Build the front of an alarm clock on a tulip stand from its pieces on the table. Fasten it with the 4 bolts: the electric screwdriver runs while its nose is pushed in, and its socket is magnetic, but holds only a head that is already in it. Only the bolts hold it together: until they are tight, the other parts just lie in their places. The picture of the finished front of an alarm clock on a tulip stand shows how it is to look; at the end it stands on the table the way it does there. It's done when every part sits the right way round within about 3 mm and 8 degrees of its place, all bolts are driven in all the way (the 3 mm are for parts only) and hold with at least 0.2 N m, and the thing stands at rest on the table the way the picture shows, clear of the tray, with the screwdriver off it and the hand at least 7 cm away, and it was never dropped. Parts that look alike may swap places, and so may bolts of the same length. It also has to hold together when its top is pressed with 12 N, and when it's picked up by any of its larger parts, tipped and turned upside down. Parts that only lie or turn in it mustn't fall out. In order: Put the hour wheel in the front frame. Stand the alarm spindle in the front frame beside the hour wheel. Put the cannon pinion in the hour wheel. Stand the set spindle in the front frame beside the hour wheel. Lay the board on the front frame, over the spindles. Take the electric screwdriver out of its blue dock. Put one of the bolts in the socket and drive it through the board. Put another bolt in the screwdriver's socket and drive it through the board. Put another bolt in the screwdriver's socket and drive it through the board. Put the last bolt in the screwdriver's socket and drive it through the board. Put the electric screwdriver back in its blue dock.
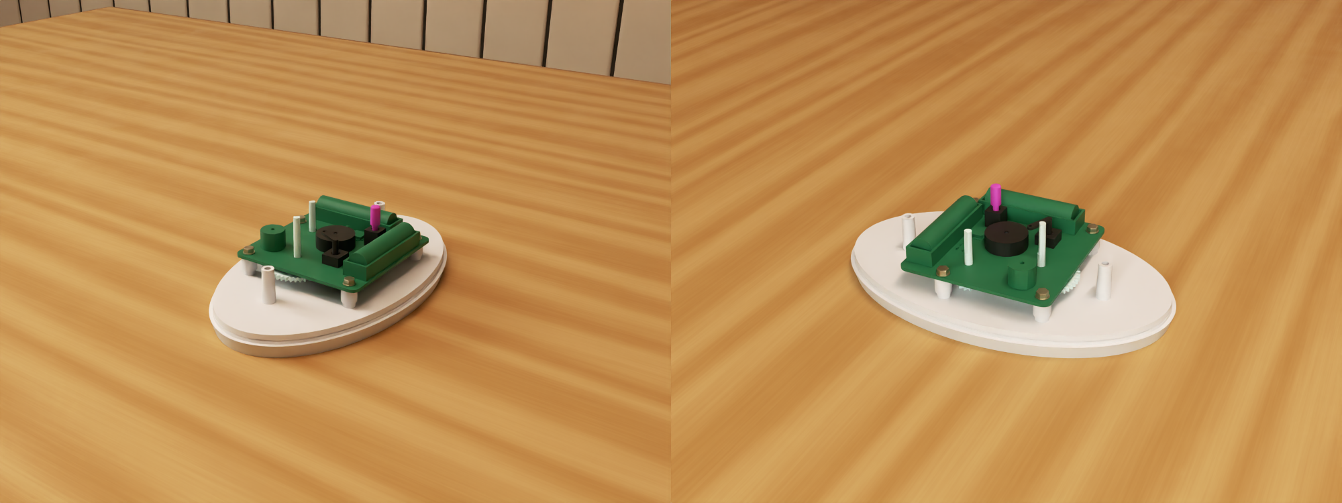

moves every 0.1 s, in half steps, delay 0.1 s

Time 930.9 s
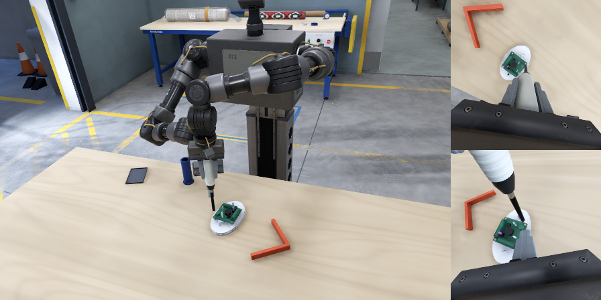C531 R473693492507574433400501491000e412657563 L478664478500600500400500501030e537581479

R412480559529502504500e409350468 Le498490502
R414476565531502504500e419362493 L501496506
R416474569531500502500e425370512 L502492512500504500500e503478503
R421474570531500502500e432374525 L509482525500510500500e508464507
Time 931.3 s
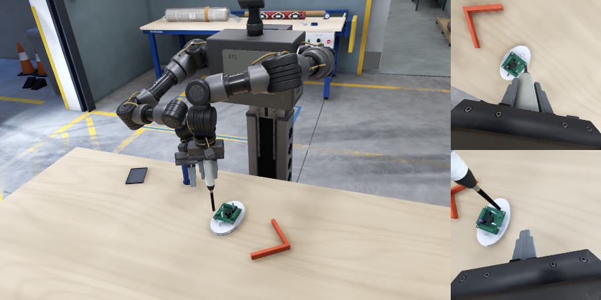C531 R455689504504585448400500493000e395629561 L478664479500600500400500501030e537578479

R424476573531500502500e440380535 L515470542500516500500e512450510
R424474573529500502500e448384544 L521458561500524500500e515434513
R424474575529500502500e455390550 L528452576500528500500e518432517
R429472578529500502500e464396553 L532448583500532500500
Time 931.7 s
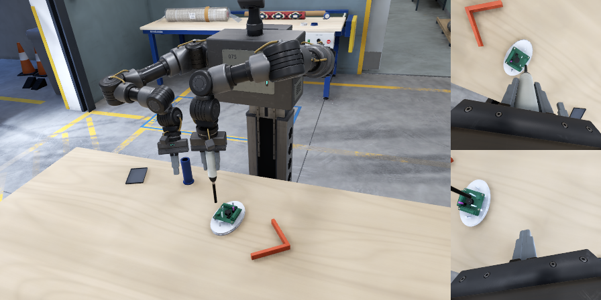C531 R439684518502594466400500493000e383606570 L482658489500600500401500515030e540566482

R431472582529500502500e473400555 L532446583502532500500e518448517
R434472585529500502500e478412558 L526448576502530500500
R435474589529500502500e480430561 L524460566502526500500
R441470580527500500500e484444559 L516466546502518500500
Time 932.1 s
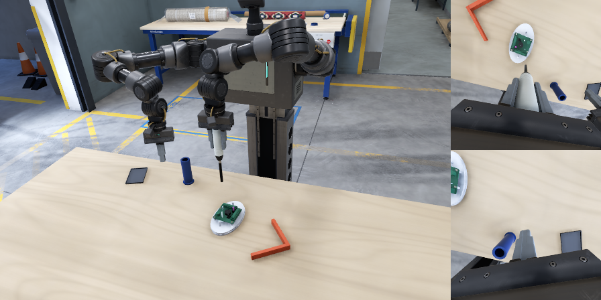C531 R425678535501599485400499493000e378589582 L488648505500600500407500536030e543557485

R449476570523500501500e490450549 L510480529502512500500
R464486553518500500500 L505492513
R478488529e498476521 L501494504500502500500
R491496514506500501500
